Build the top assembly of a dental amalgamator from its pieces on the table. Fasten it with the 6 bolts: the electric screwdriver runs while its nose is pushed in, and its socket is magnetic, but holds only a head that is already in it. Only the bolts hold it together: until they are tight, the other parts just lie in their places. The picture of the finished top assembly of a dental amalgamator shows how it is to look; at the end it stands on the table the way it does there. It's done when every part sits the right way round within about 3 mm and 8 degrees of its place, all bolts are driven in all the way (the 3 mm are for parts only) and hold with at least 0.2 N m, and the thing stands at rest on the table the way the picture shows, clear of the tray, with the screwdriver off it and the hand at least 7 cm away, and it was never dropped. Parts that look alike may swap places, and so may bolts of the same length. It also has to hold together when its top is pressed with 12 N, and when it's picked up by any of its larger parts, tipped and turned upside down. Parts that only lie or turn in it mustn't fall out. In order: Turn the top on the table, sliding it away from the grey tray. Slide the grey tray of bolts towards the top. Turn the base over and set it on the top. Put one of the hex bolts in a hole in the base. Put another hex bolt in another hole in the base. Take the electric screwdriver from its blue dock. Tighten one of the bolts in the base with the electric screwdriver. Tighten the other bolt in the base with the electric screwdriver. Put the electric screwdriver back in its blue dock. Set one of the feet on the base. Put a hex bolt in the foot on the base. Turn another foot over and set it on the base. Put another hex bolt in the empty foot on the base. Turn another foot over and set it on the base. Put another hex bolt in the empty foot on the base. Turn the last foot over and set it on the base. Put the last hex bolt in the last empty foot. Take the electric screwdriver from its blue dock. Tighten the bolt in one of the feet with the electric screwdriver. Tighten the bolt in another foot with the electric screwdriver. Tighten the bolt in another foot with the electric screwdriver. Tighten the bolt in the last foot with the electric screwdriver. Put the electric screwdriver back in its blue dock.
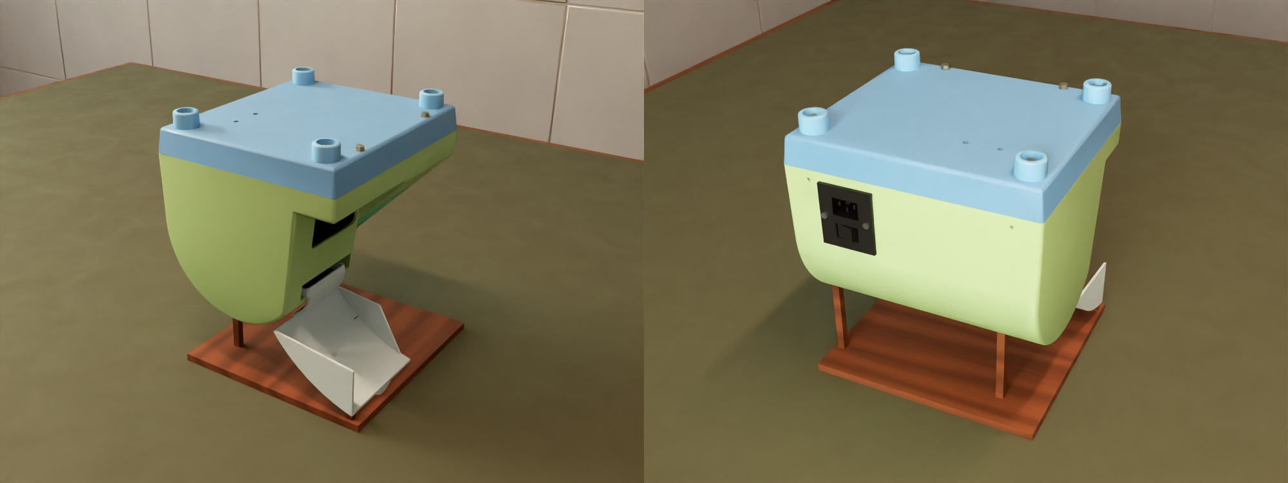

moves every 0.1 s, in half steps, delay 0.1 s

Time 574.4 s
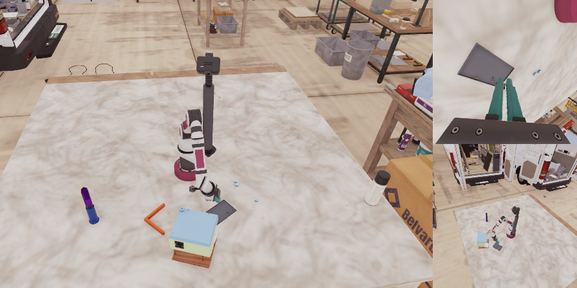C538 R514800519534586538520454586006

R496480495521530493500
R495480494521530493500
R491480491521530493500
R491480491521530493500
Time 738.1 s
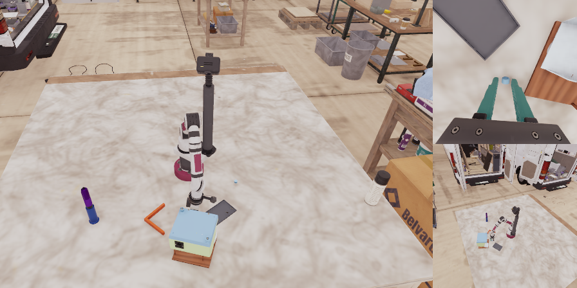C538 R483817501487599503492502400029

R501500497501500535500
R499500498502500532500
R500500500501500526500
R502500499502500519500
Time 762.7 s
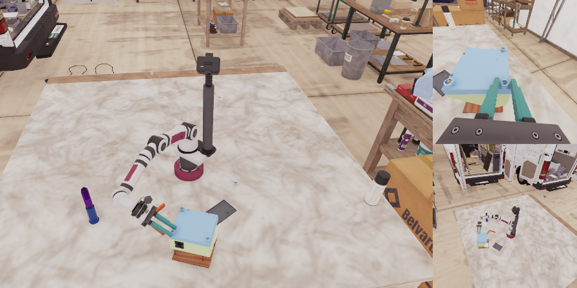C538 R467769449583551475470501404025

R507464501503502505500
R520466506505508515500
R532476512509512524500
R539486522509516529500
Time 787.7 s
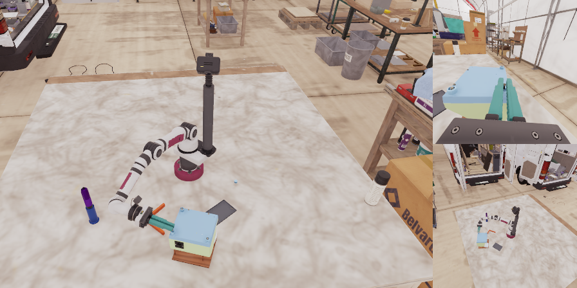C538 R467764449594517471470500405006

R498506501
R500504500
R500504500
hold
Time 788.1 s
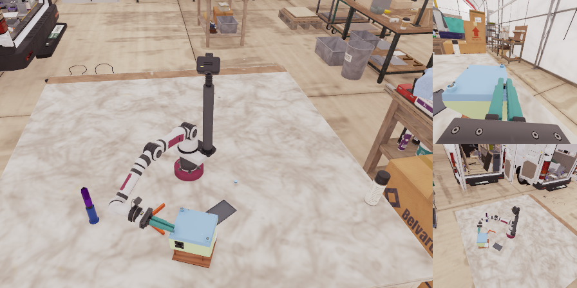C538 R467765449594517471470500405006

R500504500
hold
hold
hold
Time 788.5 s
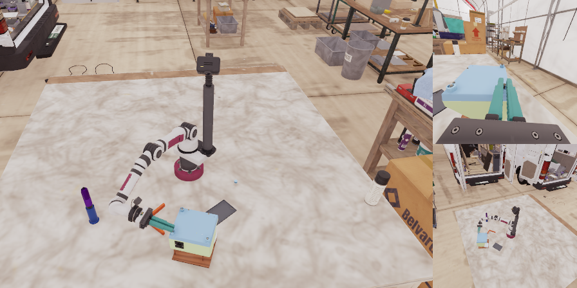C538 R467765449594516471470500405006

hold
hold
hold
hold
hold
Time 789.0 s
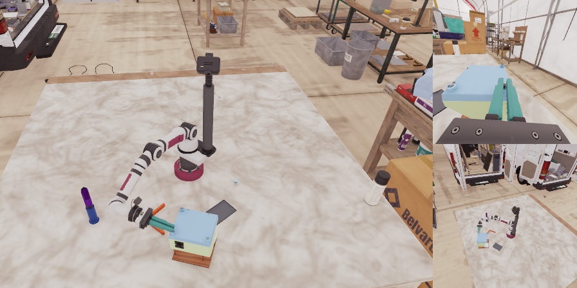C538 R467765449594516471470500405006

R500500500
R500498500
hold
R500500500
R500502500
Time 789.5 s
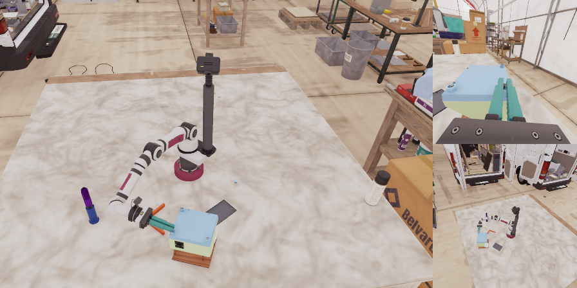C538 R467765449594517471470500405006

R498504501
hold
hold
hold
hold
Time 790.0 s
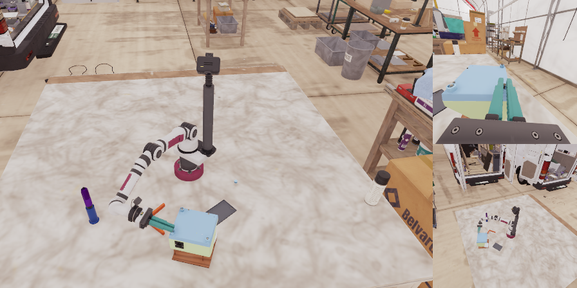C538 R467765449594516471470500405006

hold
hold
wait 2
R500502500
R500498500
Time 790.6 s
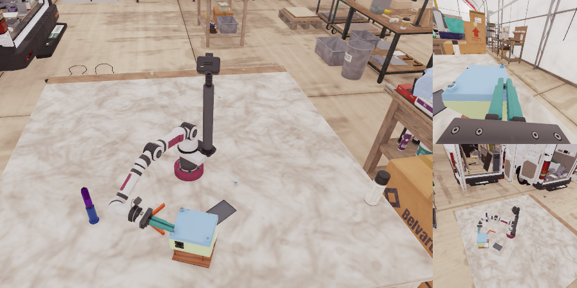C538 R467765449594516470470500405006

R500496500
hold
R500502500
R500504500
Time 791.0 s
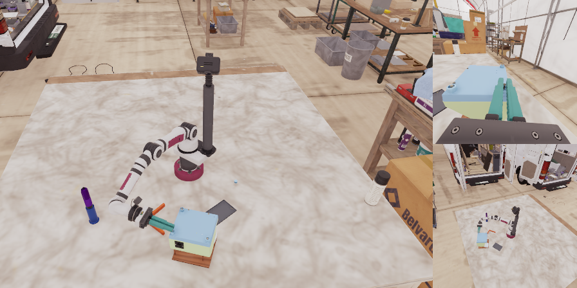C538 R467764449594517471470500405006

R500504500
hold
hold
hold
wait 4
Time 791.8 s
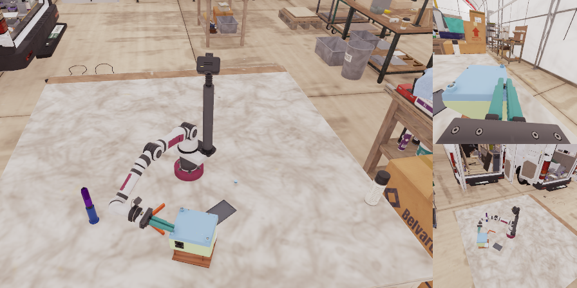C538 R467765449594516471470500405006

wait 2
R500498500
R498496501
R500498500
R499502498
R499504498
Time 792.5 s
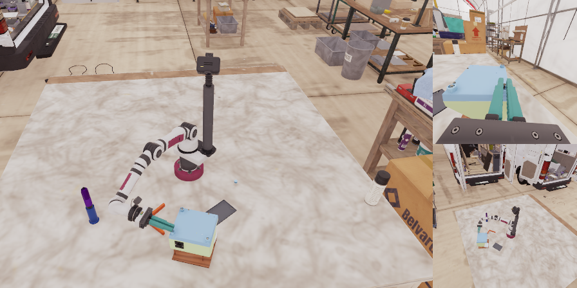C538 R467765449594517471470500405006

R500504500
hold
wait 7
R500494500
R501478502
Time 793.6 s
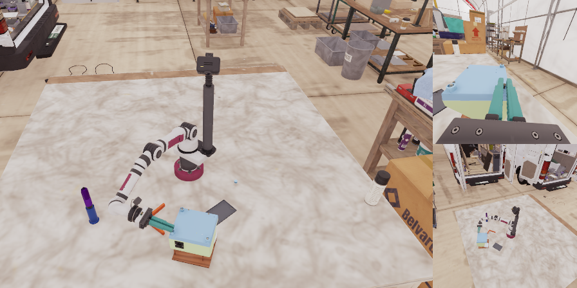C538 R467765449594516470470500405006

R500470504
R500474504
R502482504
hold
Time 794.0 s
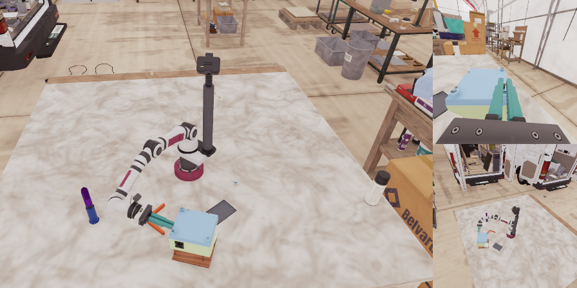C538 R467760449594517470470500405006

hold
hold
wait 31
R499502498
R502510495
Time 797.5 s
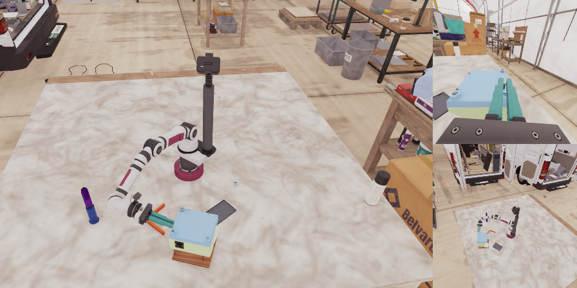C538 R467759450594517471470500405006

R501520493
R500524496
R499522498500502500500
R500516500
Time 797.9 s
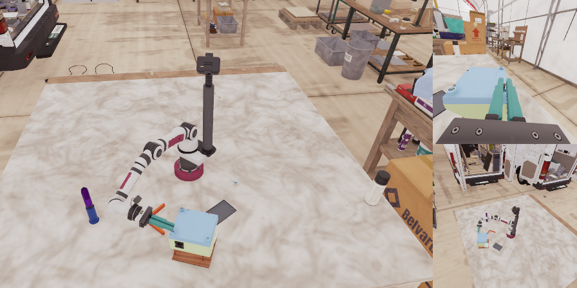C538 R467763449594517471470500405006

R500508500
R500504500
R502504499
R500504500
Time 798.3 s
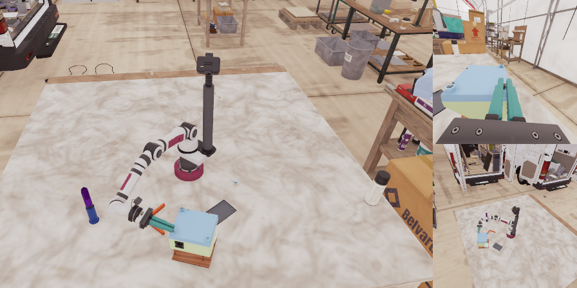C538 R467765449594517470469500405006

R500504500
R500502500
hold
hold
hold
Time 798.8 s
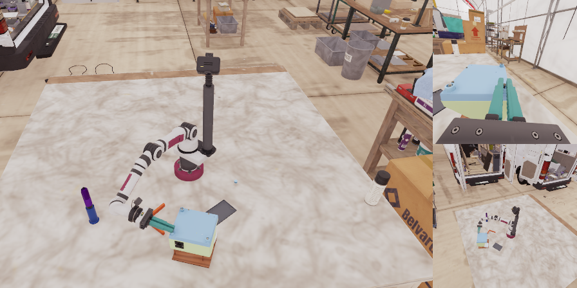C538 R467765449594517470469500405006

hold
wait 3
R500502500
hold
R500504500
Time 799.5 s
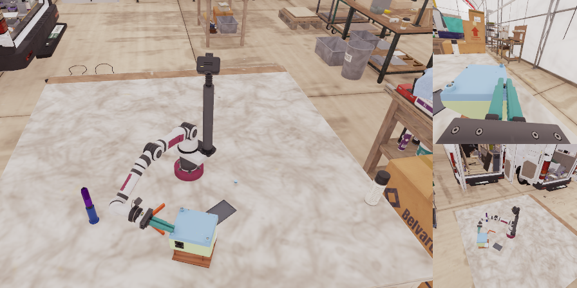C538 R467766449594517470469500405006

R500504500
hold
R500502500
hold
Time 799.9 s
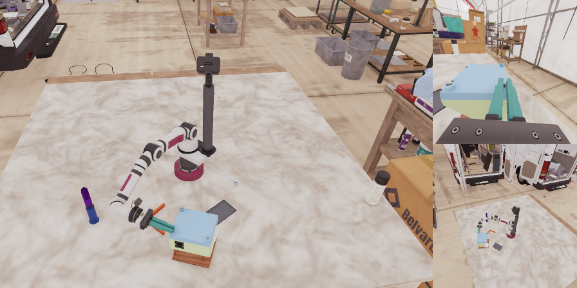C538 R467766449594517470469500405006

hold
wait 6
R501500497
hold
R502500499500500500514
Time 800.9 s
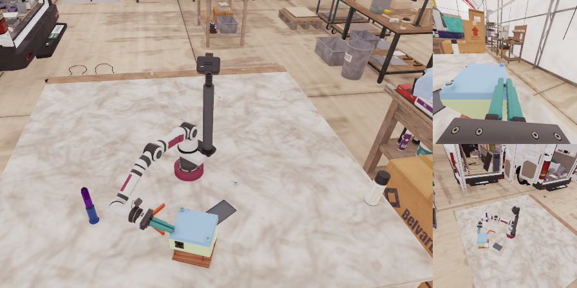C538 R467766448594517470470500405006

R500500500500500500507
R500500500
hold
hold
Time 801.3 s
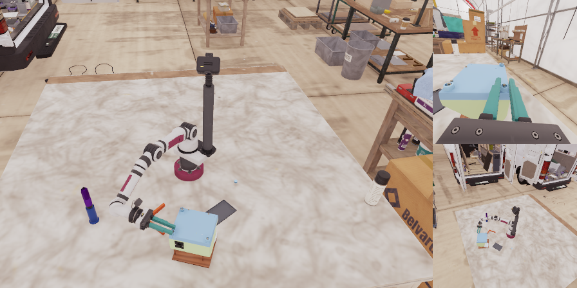C538 R467766448594517470470500405015

hold
hold
hold
hold
